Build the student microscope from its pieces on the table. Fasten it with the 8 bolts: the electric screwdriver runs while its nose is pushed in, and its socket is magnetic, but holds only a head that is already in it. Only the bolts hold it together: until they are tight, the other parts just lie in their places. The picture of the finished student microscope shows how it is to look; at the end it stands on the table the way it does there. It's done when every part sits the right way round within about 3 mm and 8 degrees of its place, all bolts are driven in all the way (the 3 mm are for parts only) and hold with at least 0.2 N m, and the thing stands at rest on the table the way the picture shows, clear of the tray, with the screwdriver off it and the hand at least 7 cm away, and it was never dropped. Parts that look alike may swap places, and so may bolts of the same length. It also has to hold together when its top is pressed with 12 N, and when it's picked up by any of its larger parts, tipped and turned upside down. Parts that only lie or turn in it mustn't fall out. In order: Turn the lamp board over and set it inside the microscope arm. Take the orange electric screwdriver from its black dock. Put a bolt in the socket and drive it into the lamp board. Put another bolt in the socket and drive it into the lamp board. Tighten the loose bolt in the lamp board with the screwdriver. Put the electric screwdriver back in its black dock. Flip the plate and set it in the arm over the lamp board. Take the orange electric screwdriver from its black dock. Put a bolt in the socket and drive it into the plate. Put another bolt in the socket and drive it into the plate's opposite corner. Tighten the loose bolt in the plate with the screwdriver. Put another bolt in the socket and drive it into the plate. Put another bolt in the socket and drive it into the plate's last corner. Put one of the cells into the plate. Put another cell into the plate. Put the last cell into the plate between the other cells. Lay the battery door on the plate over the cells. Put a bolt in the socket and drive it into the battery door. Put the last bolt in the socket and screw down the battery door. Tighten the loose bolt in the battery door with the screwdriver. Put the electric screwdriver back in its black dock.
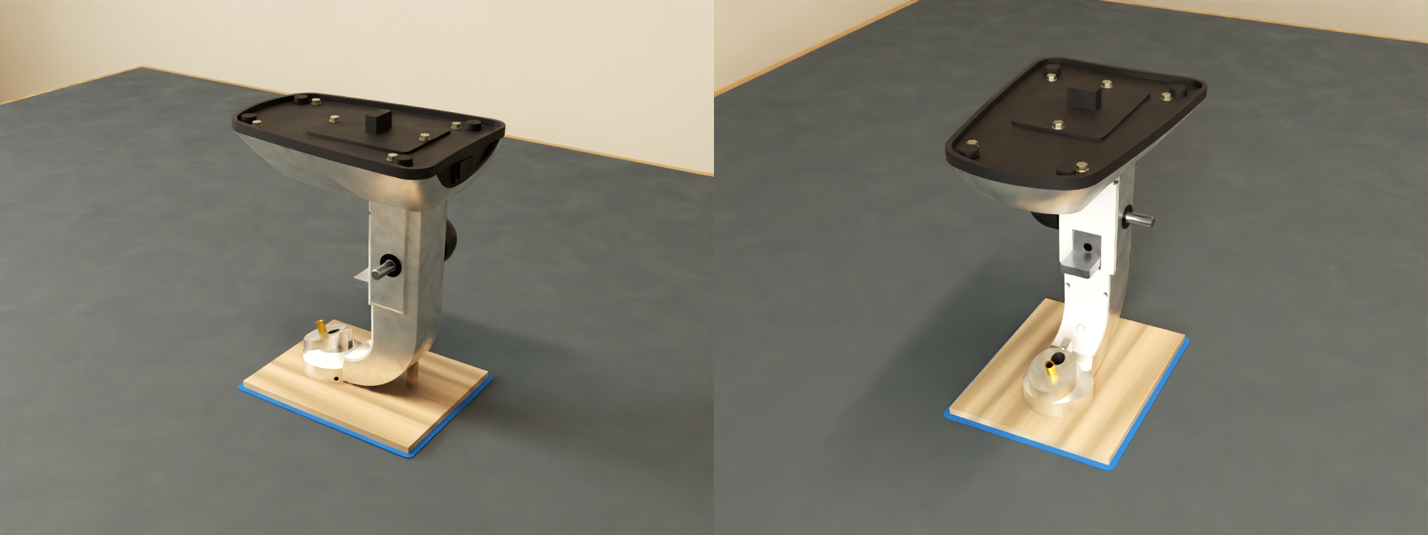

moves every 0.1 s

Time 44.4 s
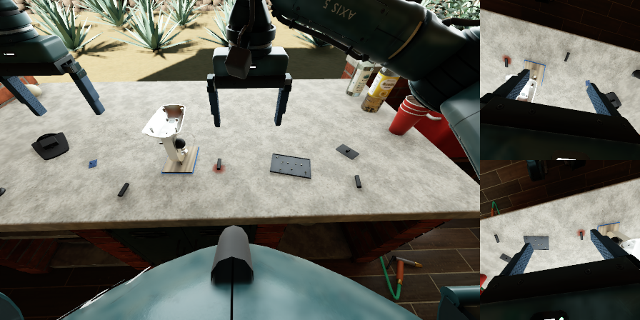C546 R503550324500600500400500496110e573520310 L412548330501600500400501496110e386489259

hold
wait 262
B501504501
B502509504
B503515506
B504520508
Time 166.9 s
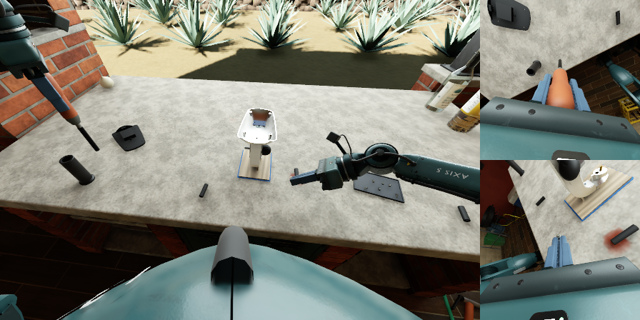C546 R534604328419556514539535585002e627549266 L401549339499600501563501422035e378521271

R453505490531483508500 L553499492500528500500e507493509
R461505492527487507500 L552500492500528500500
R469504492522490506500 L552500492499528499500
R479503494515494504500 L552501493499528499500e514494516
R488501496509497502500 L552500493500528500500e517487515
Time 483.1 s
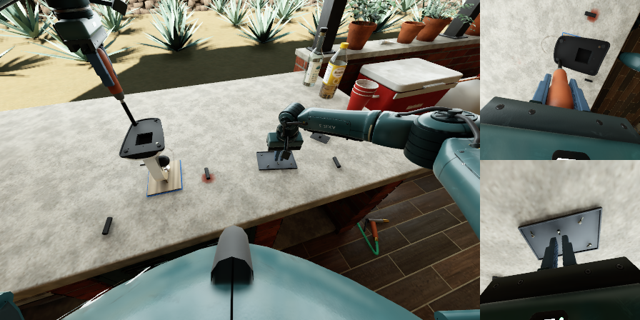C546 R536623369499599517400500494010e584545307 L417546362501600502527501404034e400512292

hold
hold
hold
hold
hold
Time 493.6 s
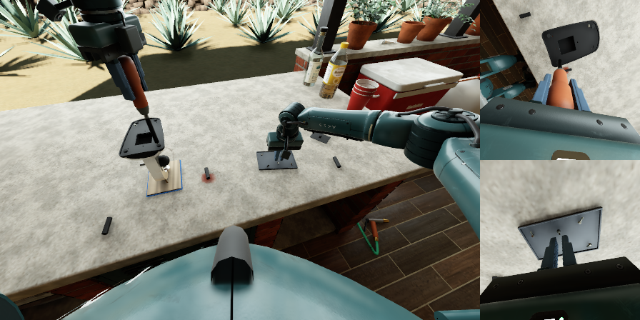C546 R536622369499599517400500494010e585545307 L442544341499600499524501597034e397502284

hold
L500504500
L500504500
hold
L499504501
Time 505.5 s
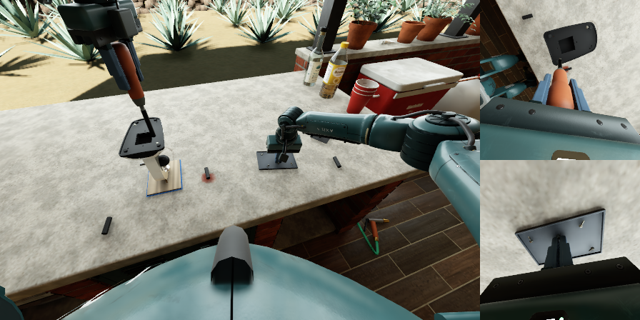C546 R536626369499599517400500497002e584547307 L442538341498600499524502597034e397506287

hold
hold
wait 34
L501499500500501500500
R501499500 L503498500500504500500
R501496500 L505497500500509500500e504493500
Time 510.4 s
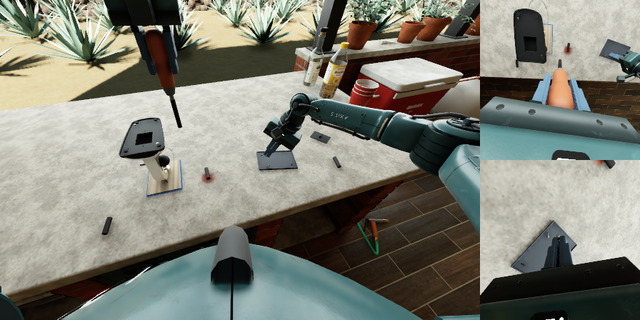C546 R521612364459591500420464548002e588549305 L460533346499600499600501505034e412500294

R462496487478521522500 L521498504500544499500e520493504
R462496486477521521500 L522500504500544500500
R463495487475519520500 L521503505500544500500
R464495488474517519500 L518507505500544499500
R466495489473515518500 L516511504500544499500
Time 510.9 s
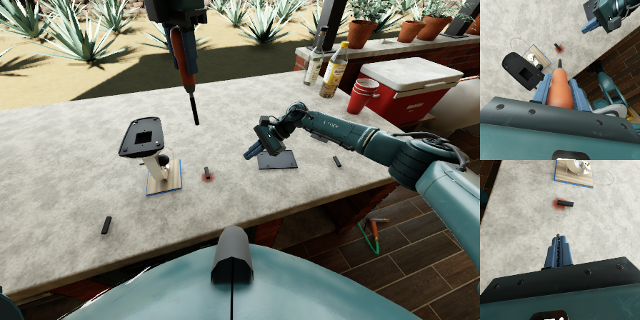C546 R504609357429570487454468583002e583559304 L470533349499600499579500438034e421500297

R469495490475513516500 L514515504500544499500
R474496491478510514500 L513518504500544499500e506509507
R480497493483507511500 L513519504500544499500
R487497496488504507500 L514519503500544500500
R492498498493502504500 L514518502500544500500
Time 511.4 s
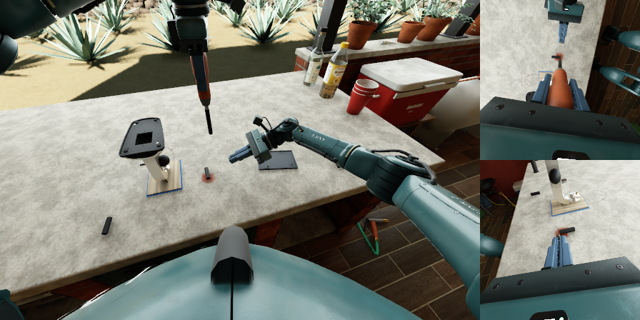C546 R490608353412543480476496597002e577567302 L478543351501600500512500401034e425506301

R496499499497501502500 L513518503500544499500
L513518503500544499500
L511518502501542499500
L511518501501541499500
L509519503500535499500
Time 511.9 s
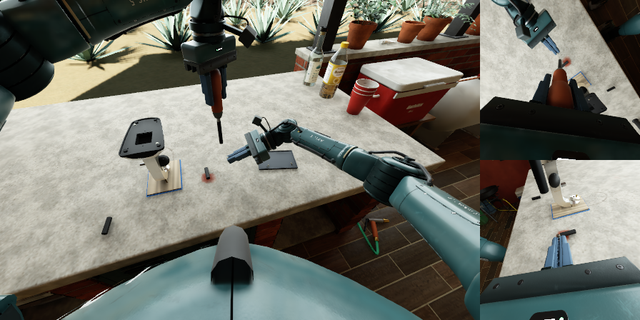C546 R489607353411540479477500597002e576568302 L485554352501600500433501426034e428513304

L509518502500528500500
L506517502500520500500
L504513501500514500500
L502509500500507500500
L501505499
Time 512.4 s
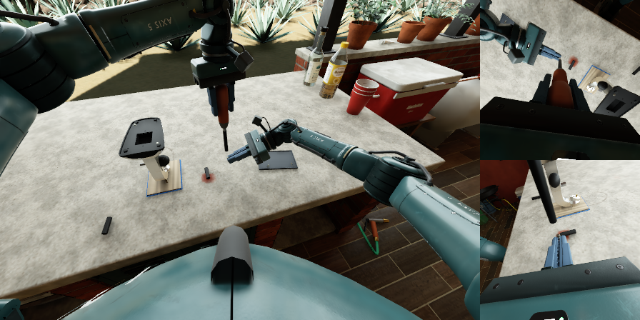C546 R489607353411540479477500597002e576568302 L488562353501600499412501452034e430518306

L500502499
hold
hold
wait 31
L500501500
L500503501
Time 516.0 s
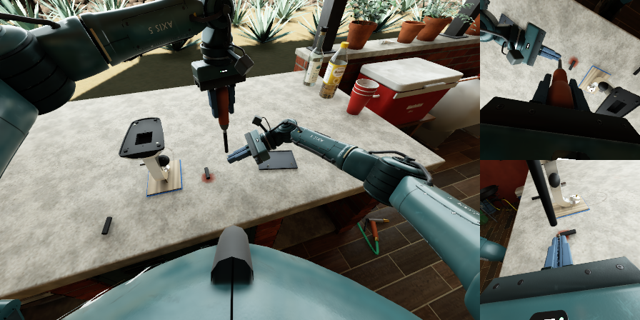C546 R489607353411540479477500597002e576568302 L488563353501600499412501452034e430518306

L500505501
L500505500
L500505500
L500505500
L500505500
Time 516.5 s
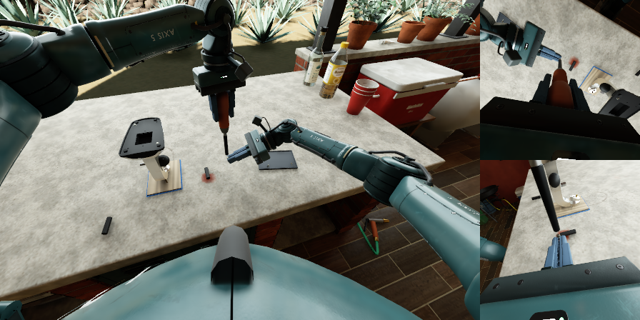C546 R489607353411540479477500597002e576568302 L488567354501600499412501452034e430520306

L500505500
L500504500
L500503500
L500502500
L500501500
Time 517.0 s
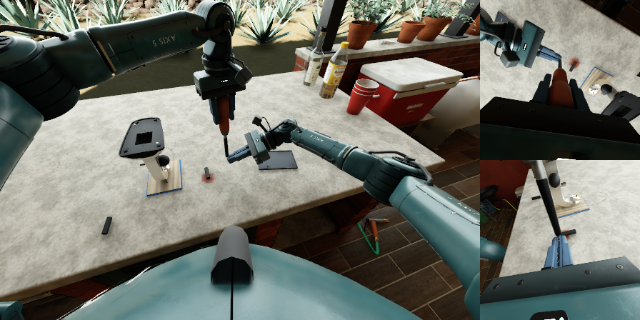C546 R489607353411540479477500597002e576568302 L488569354501600499412501452034e430521306

L500501500
hold
L500501500
L500501500
L500501500
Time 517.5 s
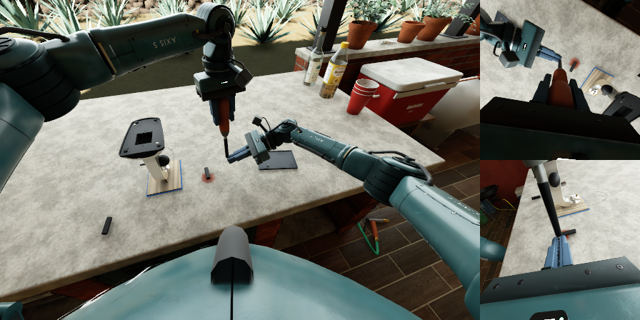C546 R489607353411541479477500597002e576568302 L488569354502600499412501452034e430521306

R500499500 L500501499
R500499500 L500499500
hold
hold
hold
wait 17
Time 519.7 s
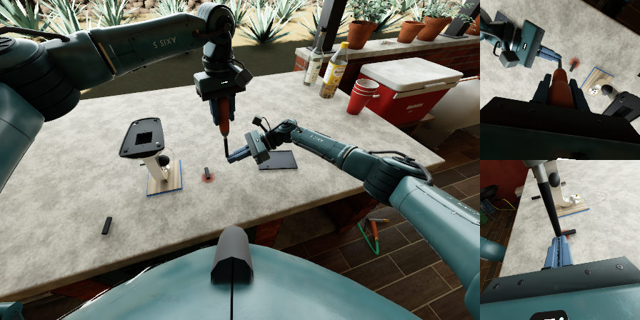C546 R489607353411540479477500597002e576568302 L488569354501600499412501452034e430521306

L500499500500498500500
L498500499500493499500
L500500499500488500500
L500500498500486500500
L501500499500485500500
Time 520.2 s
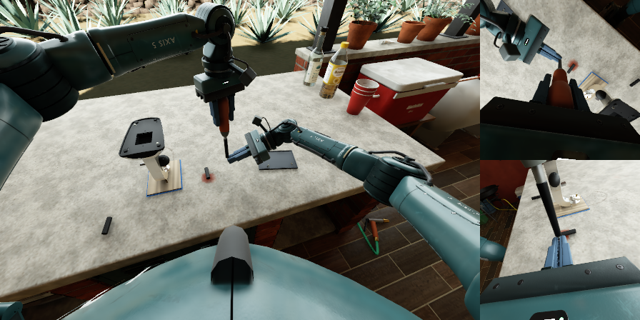C546 R489607353411540479477500597002e576568302 L488569353502600500421501438034e429521306

L501500500500485500500
L500499500500486500500
L500500499501486500500
L499500499501486500500
L499500500500485500500
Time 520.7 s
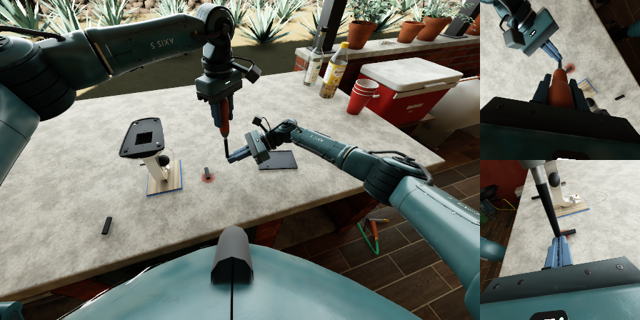C546 R489607353411541479477500597001e576568302 L488570353502600500438501422034e429521306

L499500500500485500500
L500500500500486500500
L500499500500486500500
L500500500500485500500
L500500500501485500500
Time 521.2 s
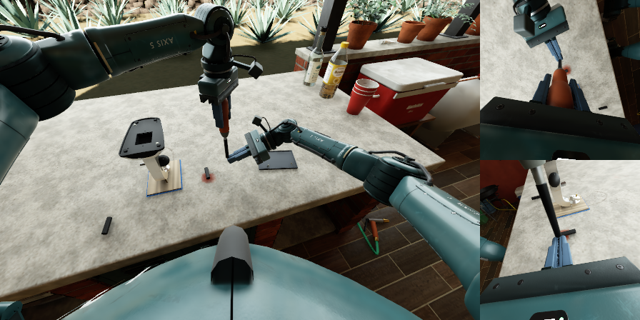C546 R489607353411541479477500597002e576568302 L488570353502600500464501407034e428521306

L499500499501486500500
L499499501500486500500
L500500501500486501500
L501500501500486501500
L501500500501486501500
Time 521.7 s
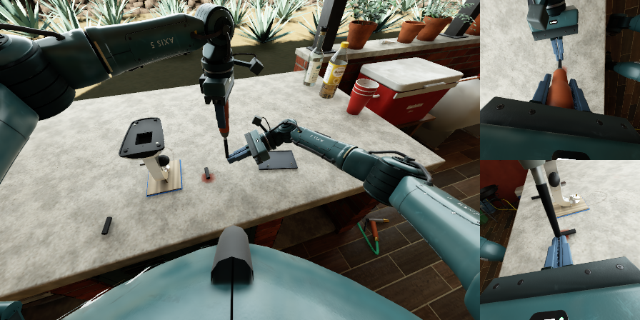C546 R489607353411541479477500597002e576568302 L487570353502600500488500401034e429520306

L499499500501485500500
L499499500501485500500
L499500500501485500500
L500500500501486501500
L500500500501488501500
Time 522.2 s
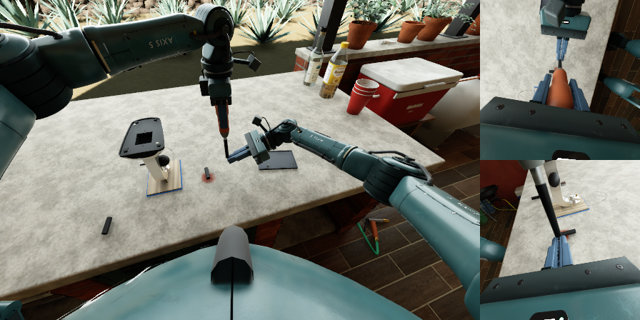C546 R489607353411541479477500597002e576568302 L487570353502600501512500401034e428520306

hold
hold
hold
hold
Le500512502
hold
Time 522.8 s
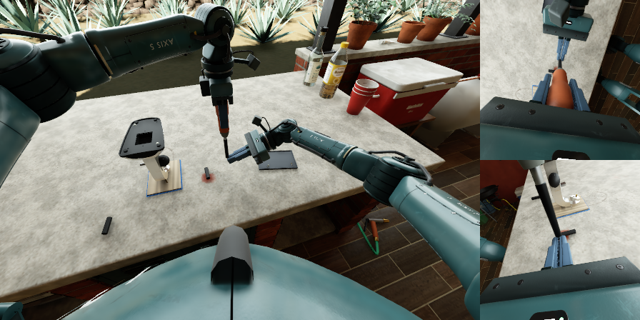C546 R489607353411541479477500597002e576568302 L487570353501600501518501402034e428522306

hold
hold
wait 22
R500500499500500500514
R500500499500500500508
hold
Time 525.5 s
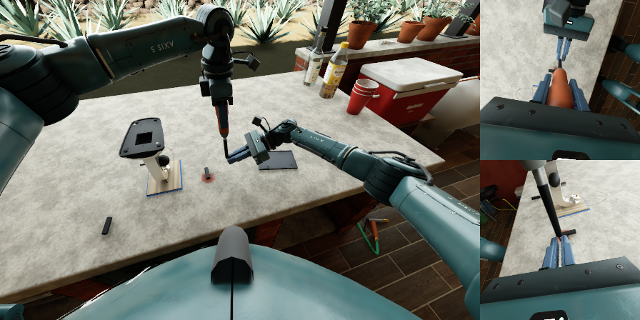C546 R489607352411541479477500597010e576568302 L487570353501600501518501402034e428523306

hold
R501500500
R502500501 L500497499
R504500501 L500495499
R509500502499500499500 L500490500
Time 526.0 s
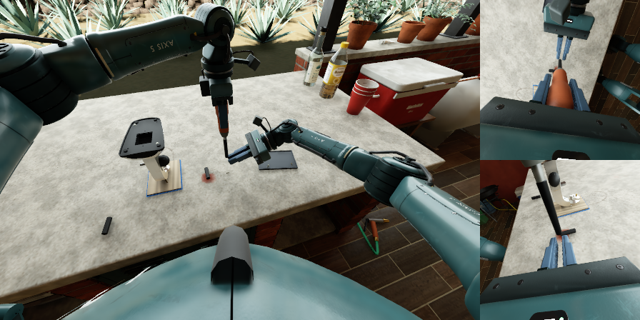C546 R489607353411541479477500597010e576568302 L487569353501600502518501402034e428523306

R515500503497501497500 L500483500
R522500504493503493500 L501474500500499500500
R528501505489505488500 L500467500
R533500506484508483500 L497462499500499500500
R537501505480511478500 L493460498500499500500
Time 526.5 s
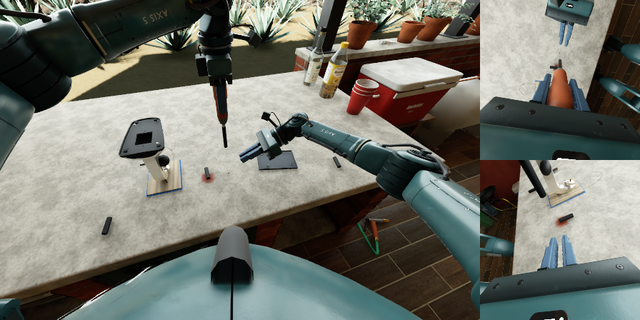C546 R501608355417551478486518597010e581563303 L487556353501600501519501402034e430516305

R538501505478514474500 L487463496500498500500
R538501505477517472500 L479468494e486479491
R538502505478520470500 L469476493500498500500e475480488
R539503505480521470500 L462481491500498500500
R539503505482523470500 L456487489500498500500e463487482
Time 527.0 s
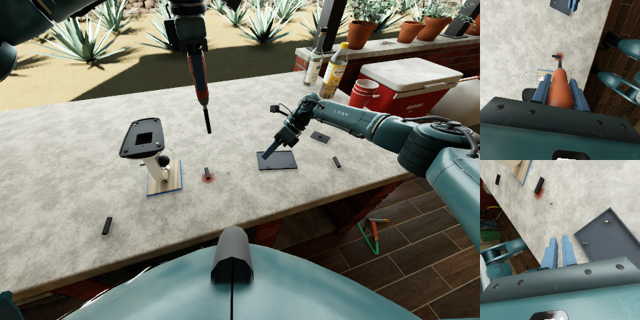C546 R519609358440576476527548583010e585549306 L477542350501600502522501402034e420507300

R540502505484524469500 L453489488
R539502506486525469500 L453490488500498500500
R538503506488527469500 L452490489e465493479
R534508505491527470500 L452492490499498501500e467490476
R530511504494526472500 L452491490
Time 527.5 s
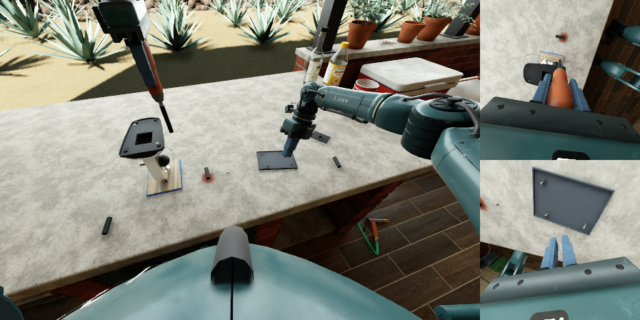C546 R541611362479594473586531541010e581541309 L450537344501600502525502403034e401503289

R522516503496522475500 L452491488500498500500e472499476
R515519502498518479500 L453491490500498500500e475496474
R508519501499513486500 L459493491500498500500
R505517501500509491500 L466495492
R502514500500504495500 L474499493
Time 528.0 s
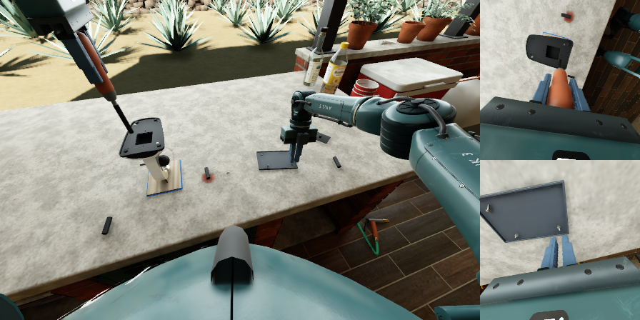C546 R548619363501596473599503514010e572543311 L429533339501600502528501404034e389503277

R500509500 L481500495
L489501496500499500500
L495502497
R500500500 L499501499
hold
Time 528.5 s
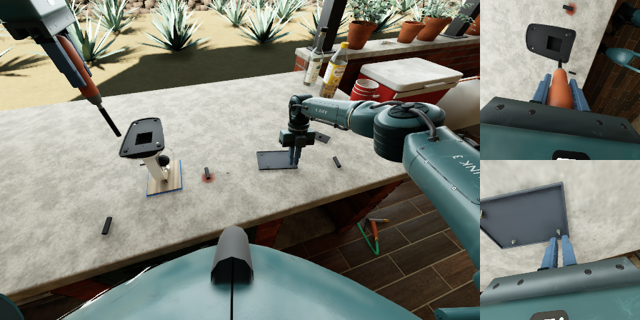C546 R548622363504596473599499512010e571544311 L422534336501600502528501404034e386505274

hold
hold
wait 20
L500502500
L501504499
L501505499
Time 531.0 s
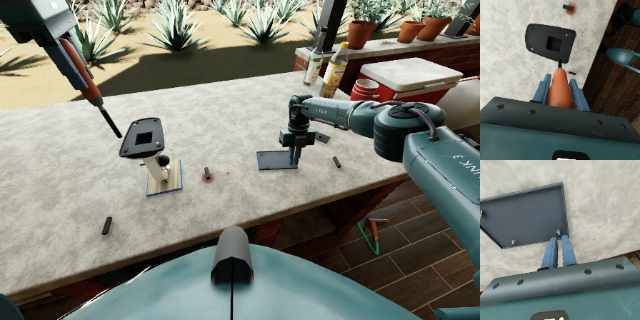C546 R548622363504596473599500512010e571544311 L422535336501600502528501404034e386505274

L501505499
L501505499
L501505499
L500505499
L500505499
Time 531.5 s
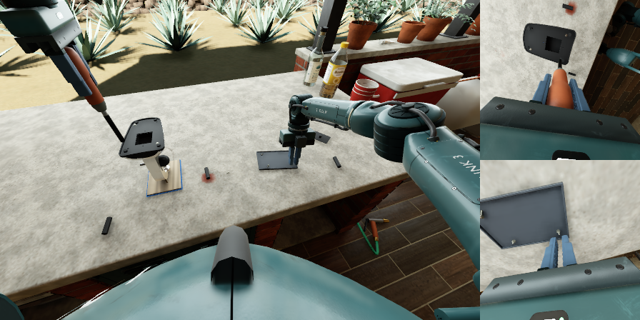C546 R548622363504596473599500512010e571544311 L422539336501600502529501404034e385506274

L501505499
L502505499
L501504500
L500503500
L500502500e501497500
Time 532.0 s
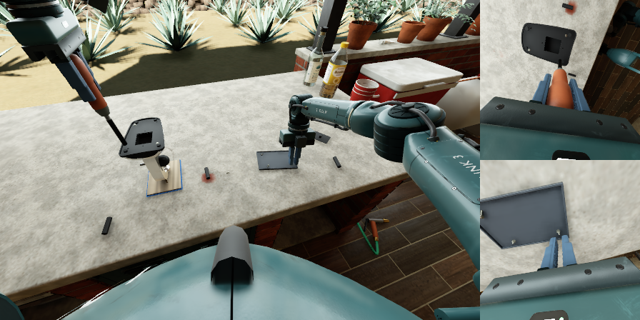C546 R548622363504596473599500512010e571544311 L423541336501600502529501404034e384507274

hold
L501500500
hold
L500501500
L500501500
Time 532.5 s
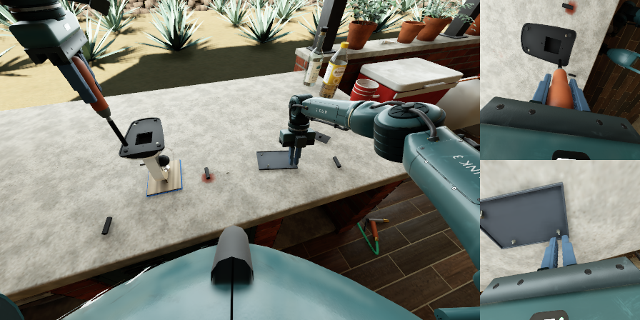C546 R549622363504596473599500512010e571545311 L423542336501600502529501404034e384507274

L500502500
L500502499
hold
L500501499
L499501500
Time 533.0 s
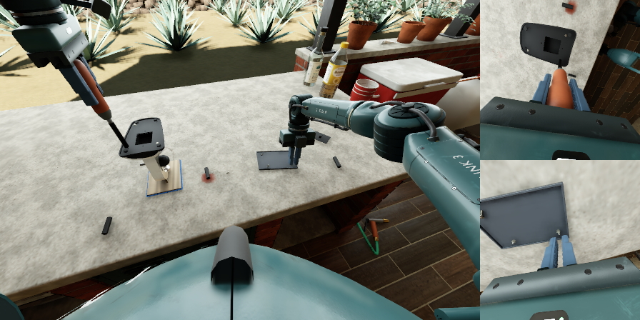C546 R548622363504596473599500512010e571545311 L423543336501600502528501404034e384508273

L499502500
L500501500
L501501500
hold
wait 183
R500500500500501500500
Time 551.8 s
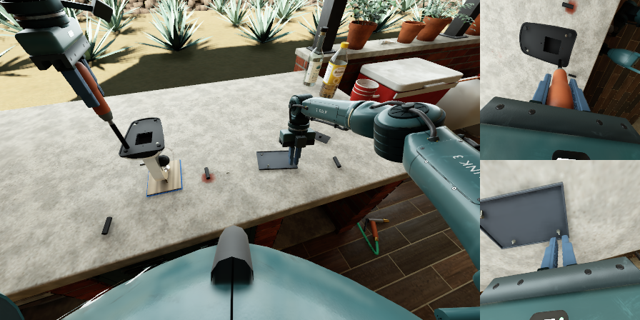C546 R548622363504596473599500512010e571545311 L423544336501600502529501404034e383508274

R496499499501503500500 L500498500
R490499498501507499500 L500495500
R481497498502514498500 L500487500
R472496497504520497500 L500481500
R462496496505528497500 L501481500
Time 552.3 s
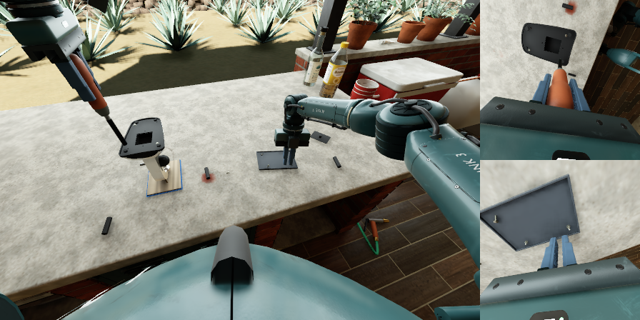C546 R541621362501597476600497493010e571543311 L423540336501600502529501404034e384506274

R455496495505534497500 L501485499
R449496494505538497500e489489503 L500491499
R448494493505539498500 L499496500e502497500
R447495492504540499500
R446496493503540500500
